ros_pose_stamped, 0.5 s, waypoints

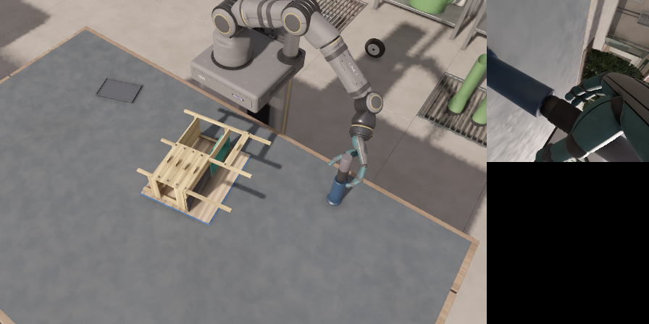R 244 539 140, 78 -35 -52, 33 94 -13, 70, tips 13 -2 104, 18 80 105, 4 80 106. Base. Camera 972 724 1138, -48 -35 -81, -60 80 1
pose: {position: {x: 0.2439, y: 0.5392, z: 0.1401}, orientation: {x: 0.114, y: 0.864, z: -0.139, w: 0.470}}
gripper: {position: 0.0695}
thumb: {thumb_x: 0.0127, thumb_y: -0.0019, thumb_z: 0.1045}
index: {index_x: 0.0176, index_y: 0.0804, index_z: 0.1054}
middle: {middle_x: 0.0040, middle_y: 0.0801, middle_z: 0.1055}
base: {forward: 0.0000, left: 0.0000, turn_left: 0.000}

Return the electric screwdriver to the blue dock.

pose: {position: {x: 0.1735, y: 0.5714, z: 0.1578}, orientation: {x: 0.114, y: 0.864, z: -0.139, w: 0.470}}
gripper: {position: 0.0702}
thumb: {thumb_x: 0.0127, thumb_y: -0.0012, thumb_z: 0.1041}
index: {index_x: 0.0177, index_y: 0.0811, index_z: 0.1053}
middle: {middle_x: 0.0040, middle_y: 0.0803, middle_z: 0.1055}
base: {forward: 0.0001, left: 0.0002, turn_left: 0.000}
